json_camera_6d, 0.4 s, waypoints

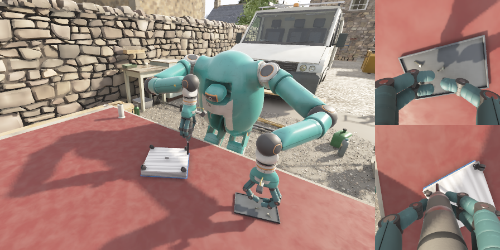R 4 40 872, -4 91 42, -49 35 -80, 24, tips 0 -21 145, 12 20 146, -12 20 146. L 257 275 662, 4 92 39, -83 -18 52, 8, tips 0 13 129, 12 -12 130, -12 -12 130. Base. Camera 1312, 2 -90 -43
{"right": {"position": [0.004, 0.040, 0.872], "rotation": [0.871, 0.235, -0.431, -0.489, 0.349, -0.799], "gripper": 0.024, "thumb": [0.000, -0.021, 0.145], "index": [0.012, 0.020, 0.146], "middle": [-0.012, 0.020, 0.146]}, "left": {"position": [0.257, 0.275, 0.662], "rotation": [-0.551, 0.345, -0.760, -0.834, -0.181, 0.522], "gripper": 0.008, "thumb": [0.000, 0.013, 0.129], "index": [0.012, -0.012, 0.130], "middle": [-0.012, -0.012, 0.130]}, "base": [0.000, 0.000, 0.000]}

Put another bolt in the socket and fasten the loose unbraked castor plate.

{"right": {"position": [0.004, 0.038, 0.871], "rotation": [0.845, 0.247, -0.473, -0.533, 0.335, -0.777], "gripper": 0.009, "thumb": [0.000, 0.000, 0.136], "index": [0.012, 0.002, 0.139], "middle": [-0.012, 0.004, 0.140]}, "left": {"position": [0.257, 0.275, 0.662], "rotation": [-0.551, 0.345, -0.760, -0.834, -0.181, 0.522], "gripper": 0.008, "thumb": [0.000, 0.013, 0.129], "index": [0.012, -0.012, 0.130], "middle": [-0.012, -0.012, 0.130]}, "base": [0.000, 0.000, 0.000]}
